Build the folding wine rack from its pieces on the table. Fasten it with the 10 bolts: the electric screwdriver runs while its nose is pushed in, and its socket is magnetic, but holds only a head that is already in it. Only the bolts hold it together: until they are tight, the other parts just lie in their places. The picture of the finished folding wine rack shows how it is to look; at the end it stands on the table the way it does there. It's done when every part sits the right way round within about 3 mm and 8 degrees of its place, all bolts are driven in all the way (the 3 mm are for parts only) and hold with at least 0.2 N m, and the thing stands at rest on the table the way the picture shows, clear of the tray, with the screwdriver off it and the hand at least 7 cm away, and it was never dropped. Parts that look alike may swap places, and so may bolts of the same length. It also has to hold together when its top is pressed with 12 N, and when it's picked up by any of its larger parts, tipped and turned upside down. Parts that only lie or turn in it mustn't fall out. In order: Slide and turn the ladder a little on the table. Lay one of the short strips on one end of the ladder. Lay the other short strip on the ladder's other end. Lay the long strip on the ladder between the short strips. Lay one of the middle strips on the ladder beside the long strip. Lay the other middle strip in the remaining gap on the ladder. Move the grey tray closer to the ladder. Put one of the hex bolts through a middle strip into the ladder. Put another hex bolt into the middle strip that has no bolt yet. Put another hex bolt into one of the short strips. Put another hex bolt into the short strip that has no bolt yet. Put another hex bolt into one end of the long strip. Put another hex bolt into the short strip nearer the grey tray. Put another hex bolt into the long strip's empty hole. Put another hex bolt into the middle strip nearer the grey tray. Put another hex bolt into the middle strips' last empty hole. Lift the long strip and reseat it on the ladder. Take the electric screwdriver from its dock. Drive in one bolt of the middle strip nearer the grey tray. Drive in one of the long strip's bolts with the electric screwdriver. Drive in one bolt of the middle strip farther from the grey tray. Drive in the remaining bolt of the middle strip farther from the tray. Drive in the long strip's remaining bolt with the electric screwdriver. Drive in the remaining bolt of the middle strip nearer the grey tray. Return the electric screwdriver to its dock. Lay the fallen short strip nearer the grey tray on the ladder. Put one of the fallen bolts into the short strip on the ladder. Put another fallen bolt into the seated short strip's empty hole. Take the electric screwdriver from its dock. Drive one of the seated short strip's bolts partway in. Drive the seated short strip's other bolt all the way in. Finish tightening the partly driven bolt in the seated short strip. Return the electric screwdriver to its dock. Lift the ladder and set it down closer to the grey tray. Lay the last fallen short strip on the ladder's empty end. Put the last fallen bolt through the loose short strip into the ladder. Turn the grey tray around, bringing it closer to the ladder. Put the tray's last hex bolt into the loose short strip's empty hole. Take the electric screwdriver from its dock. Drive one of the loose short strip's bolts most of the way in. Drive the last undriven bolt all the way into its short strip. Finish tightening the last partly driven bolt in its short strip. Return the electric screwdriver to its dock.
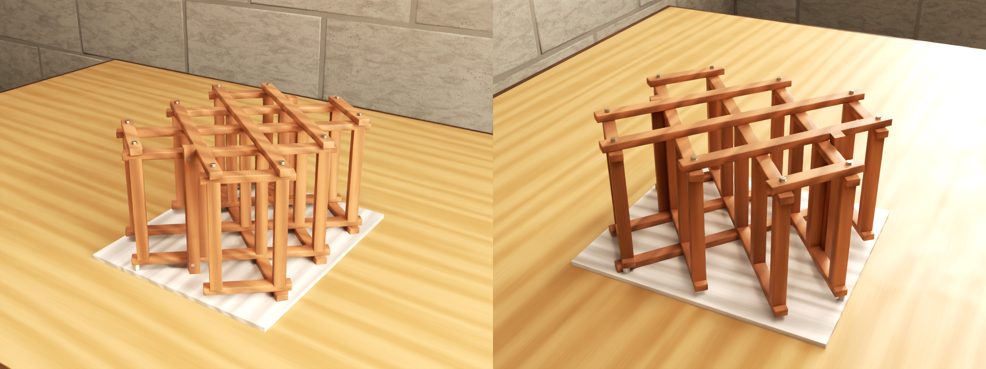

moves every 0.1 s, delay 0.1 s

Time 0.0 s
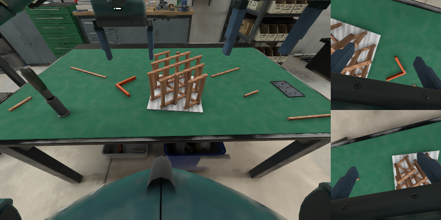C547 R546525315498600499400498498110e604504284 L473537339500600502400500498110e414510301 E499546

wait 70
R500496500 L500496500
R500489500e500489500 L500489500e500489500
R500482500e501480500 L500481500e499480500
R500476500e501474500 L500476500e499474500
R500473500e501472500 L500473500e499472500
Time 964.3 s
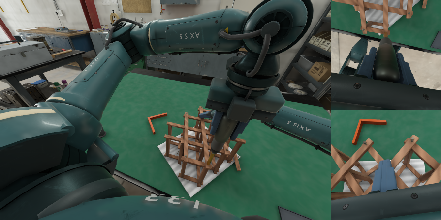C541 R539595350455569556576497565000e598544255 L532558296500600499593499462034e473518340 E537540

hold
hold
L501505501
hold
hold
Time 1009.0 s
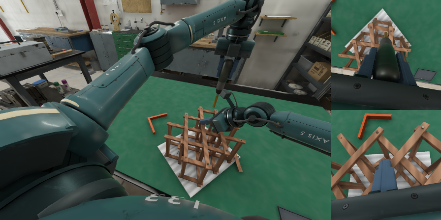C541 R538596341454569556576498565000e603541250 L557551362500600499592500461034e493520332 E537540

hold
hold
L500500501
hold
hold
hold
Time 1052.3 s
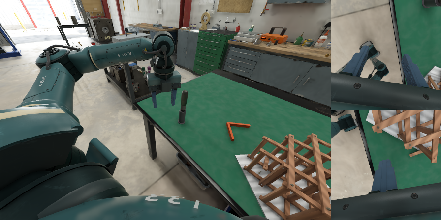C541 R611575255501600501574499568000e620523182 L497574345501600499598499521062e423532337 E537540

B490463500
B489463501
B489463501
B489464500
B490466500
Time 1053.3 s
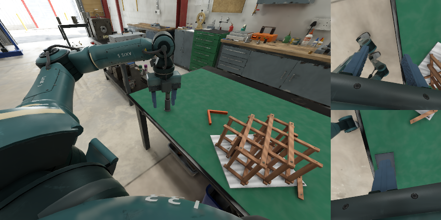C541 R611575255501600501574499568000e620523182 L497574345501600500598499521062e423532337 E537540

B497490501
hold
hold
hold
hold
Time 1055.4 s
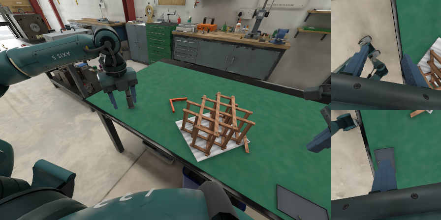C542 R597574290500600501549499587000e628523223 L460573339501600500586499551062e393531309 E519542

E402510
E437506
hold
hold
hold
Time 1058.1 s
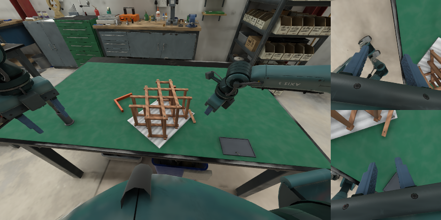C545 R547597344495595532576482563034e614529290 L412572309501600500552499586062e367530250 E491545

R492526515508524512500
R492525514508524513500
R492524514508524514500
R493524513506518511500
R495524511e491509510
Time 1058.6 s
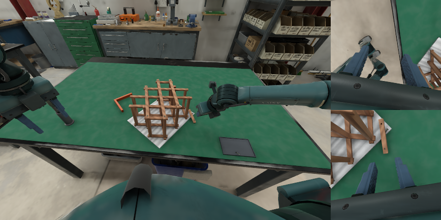C545 R543610351493588546596494526034e611537294 L412572309501600500552499586062e367530250 E491545

R497523509
R498521508
R500516506
R500510503
R500504501
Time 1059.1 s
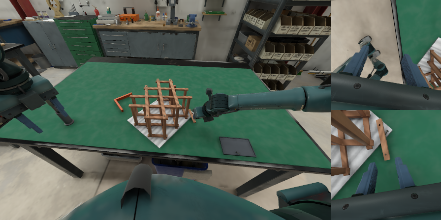C545 R541621356492587549598498520034e607541298 L412571309501600500551499586062e367530250 E491545

hold
hold
R500500500
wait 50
R500500500500500500494
R500502501
R500505503
R498511507
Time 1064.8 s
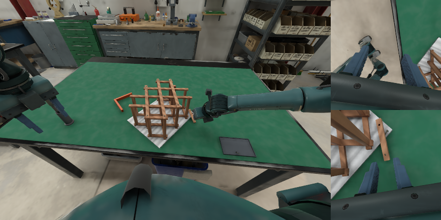C545 R541622356492587549598498520028e607541298 L412571309501600500552499586062e367530250 E491545

R497516510
R497519511
R497518510
R498515509501500501500
R498512508e492504505
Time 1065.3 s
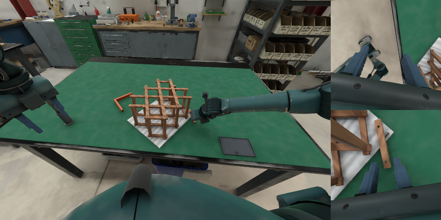C545 R540630361492587549598498520028e603545302 L412571309501600500552499586062e367530250 E491545

R499510506
R498509505
R500508502
R500503502
hold
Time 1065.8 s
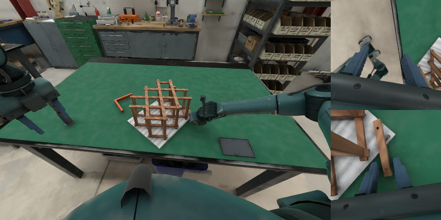C545 R539637364492586550598498520028e600549304 L412573309501600500552499586062e367531250 E491545

hold
hold
R500500500
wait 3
R500501500
R500502500
R500502500
R500502500
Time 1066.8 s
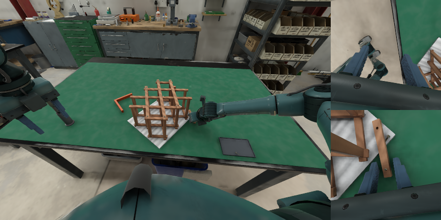C545 R539637364491586550598498520028e599549304 L412573309501600500552499586062e367531250 E491545

hold
hold
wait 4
R500500500500500500472
hold
hold
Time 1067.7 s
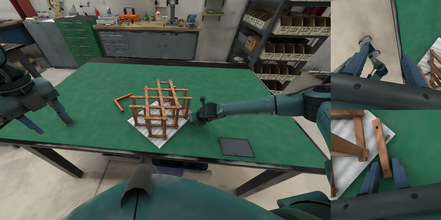C545 R539638364491586550598498520019e599550304 L412573309501600500552499586062e367531250 E491545

hold
hold
hold
hold
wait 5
R500498500
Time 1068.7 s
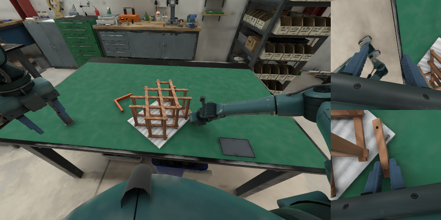C545 R539638364491586550598498520014e599550304 L412573309501600500552499586062e367531250 E491545

R500496500
R499494500
R499493500
R500493500
R500494500
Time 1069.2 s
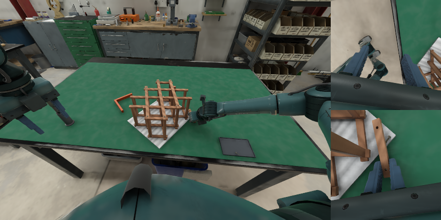C545 R539636364492586550598498520014e600549304 L412573309501600500552499586062e367531250 E491545

R500494500
R500494500
R501494500
R501494500
R500496500
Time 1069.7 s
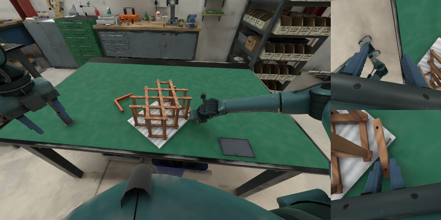C545 R539632364492586550598498520014e601547303 L412573309501600500552499586062e367531250 E491545

hold
hold
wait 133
L500500500500500500488
R501499500
R503497500
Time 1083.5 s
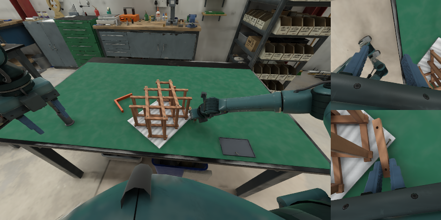C545 R539631364491586550598498520014e601547303 L412573309501600500552499586062e367531250 E491545

R508493499
R514489498
R519486498
R521484497
R521482496
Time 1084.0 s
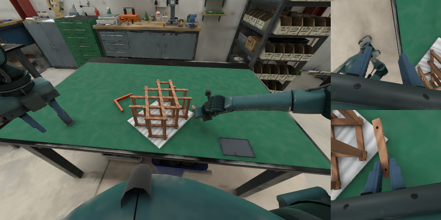C545 R543628364491586550598498520014e606544299 L412573309501600500552499586050e367531250 E491545

R516480496e513487487
R507477496499503507500 Le500503500
R497473496498509519500e517493481
R490470494497512526500
R486465495497511527500
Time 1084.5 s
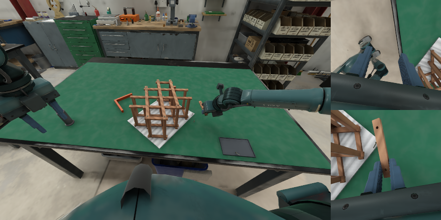C545 R550615361484585549598511514014e614540290 L412573309501600500552499586050e367531250 E491545

R484467495496510526500
R484467495494510526500
R484467495492509526500
R484467494491508526500
R482468494490508525500
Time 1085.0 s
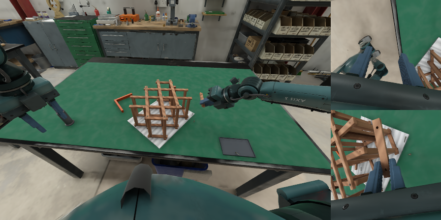C545 R542597359454574548582556492014e620538281 L412573309501600500552499586050e367531250 E491545

R480471493490507525500
R476474491488506525500
R473479490487505525500
R470483488486504524500 L503499501500499499500
R468485487486503524500 L507498503501498497500
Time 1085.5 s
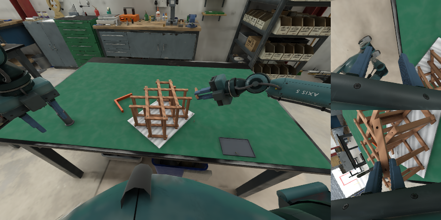C545 R530582355429556543547583469014e622539278 L412573309501600500552499586050e367531250 E491545

R468485486485502523500 L516495507502497491500
R467485486483501523500 L528491512504494485500
R468485486483499523500 L538487517504491480500
R468485486482499523500 L545485520504490477500
R468484486482498522500 L547484522504490475500
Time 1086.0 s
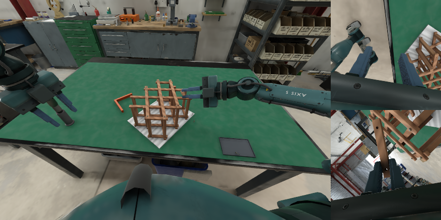C545 R514573348411533532510582444014e620545282 L423569314520598506542486590050e368531253 E491545

R469484486482496520500 L546484522504490474500
R469484486481495520500 L547482522503490473500
R469485486480494520500 L547482521502491473500
R469485486480493519500 L547482520500491471500e504509509
R469484486480491519500e480526514 L546483520499491468500
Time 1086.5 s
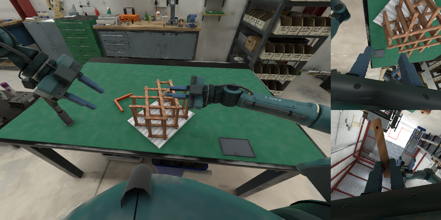C545 R498565341402505519487557419014e613558288 L447560325560578517515468594050e370535258 E491545

R472485486482491517500 L539488517500493475500
R475487488484491515500 L532495513
R481490491487493511500 L522500508500499497500
R488494495492495507500 L513503504
R494497497496497503500 L505503501
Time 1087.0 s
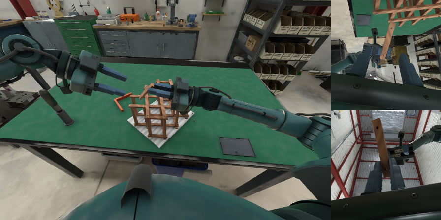C545 R485557336402482507488527404014e603568294 L465554332581555523495467594050e374538265 E491545

R498499499
hold
hold
hold
L500500500
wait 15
L501501501500500500486
L503502501
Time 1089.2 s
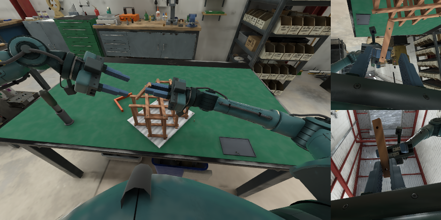C545 R482556335403478504491522403014e601570294 L468555332581554523495468595050e374538266 E491545

L507506502
L512509503
L515512505500499499500
L516513505
L515512504
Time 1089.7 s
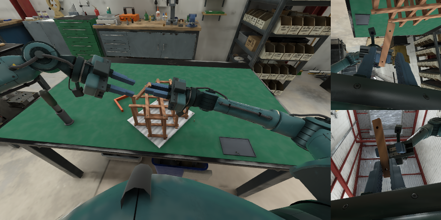C545 R482556335403478504491522403014e601570294 L471558334581554523495468595036e376539269 E491545

L513509504
L510506503
L505504502
L502502501
hold
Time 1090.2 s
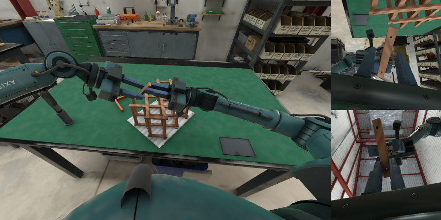C545 R482556335403478504491522403014e601570294 L478563335581554524494468594036e379541273 E491545

hold
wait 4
L500500500500500500464
hold
hold
hold
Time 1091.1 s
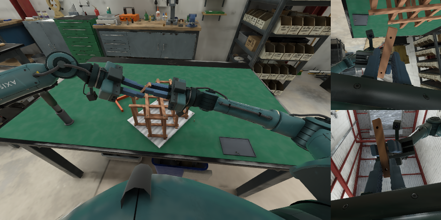C545 R482556335403478504491522403014e601570294 L478563336581554524494468594022e379541273 E491545

hold
hold
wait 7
R500500500500500500523
hold
hold
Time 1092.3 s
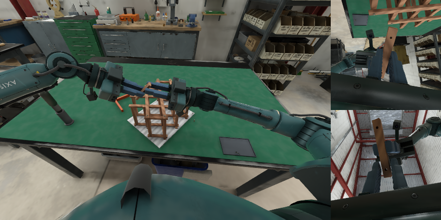C545 R482556335403478504491522403020e601570294 L478563336581554524494468594013e379541273 E491545

hold
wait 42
R501500500 L500500500500500501500
R504501499 L501502501501501503500
R510502499 L501505504503504507500
R518504499 L500510507506507513500
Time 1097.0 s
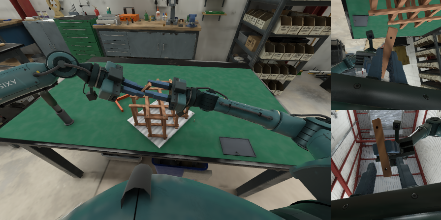C545 R483556335402478504491522403037e602569294 L479563336580555524495467594013e380540274 E491545

R524505499 L500513510508510517500
R528506498 L500515511508513520500
R529507498500500494500 L499516512508514522500
R528509499499499481500 L499516513507515523500
R529509499499499471500e525446491 L499515513506516522500
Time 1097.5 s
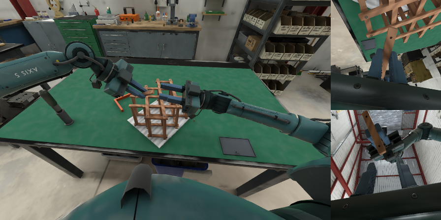C545 R495559334402481505491522403037e611565287 L478570341564575518525458587013e388535282 E491545

R531510500499500469500 L499515513505518521500
R532511500498501469500 L499515513504518521500
R533510500498500470500 L498515513503519521500
R534509500498500470500 L498514512501519520500
R534509499498500470500 L498514512500519520500
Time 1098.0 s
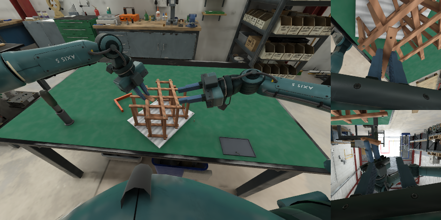C545 R509564333404529504502521402037e620541281 L478578347538592510562467571013e404530293 E491545

R534509499498500469500 L498513512499519519500
R535509500498500469500 L499512511498518517500
R536507500499500469500 L499510509498515513500
R536506500499500470500 L499506505499509508500
R536506499498500470500 L499503503499504504500
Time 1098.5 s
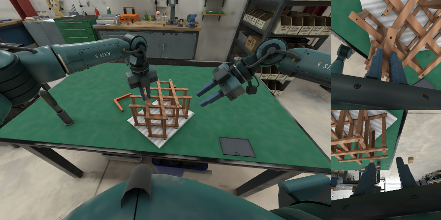C545 R528569333434575502511513401037e621533280 L477585353507600500589494545013e423528300 E491545

R536506499498499470500 L499501501500502502500
R535505499498499470500
R532503498498499473500
R526502498498499478500e492488509
R518501499499499485500
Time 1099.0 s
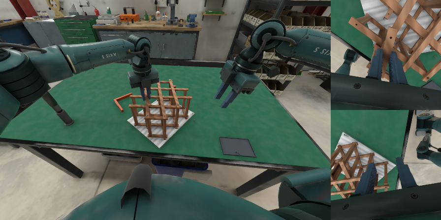C545 R548572332486599499516502401037e617528286 L477586354501600499592499539013e425528300 E491545

R509500500499500492500
R503500499499500497500
hold
hold
hold
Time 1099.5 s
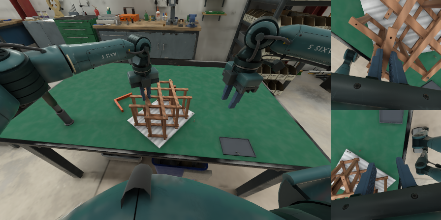C545 R553573332500600498516498401037e615525287 L477586354501600499592499539013e425528301 E491545

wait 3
B504498494
B512491480
B523483462
L503501502 B532476447
R502502502 B538472439
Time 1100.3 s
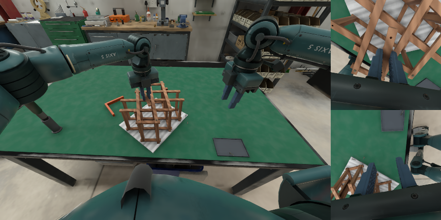C545 R553572332500600498516498401037e613525288 L477585355501600500592499539013e423528297 E491545

B537472439
L500500500 B532476447
B523483461
B512491480
hold
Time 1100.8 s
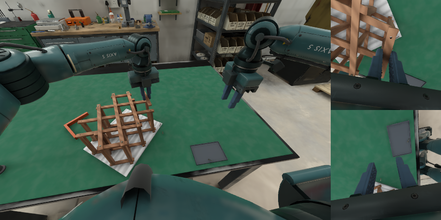C545 R553573332500600497516497401037e614525287 L477586354501600499592500539013e424528299 E490545

hold
R499499499
hold
hold
hold
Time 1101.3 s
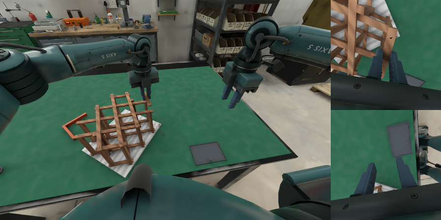C545 R553573332500600498516498401037e615525287 L477586355501600499592499539013e425528300 E491545

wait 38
L500501500
L500504500
L499509500
L499514499
L499517499
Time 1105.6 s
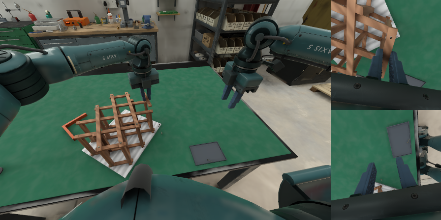C545 R553573332500600498516498401037e615525287 L477587355501600499592499539013e425529301 E491545

L499518500
L499514500
L500510500
L500506500
hold
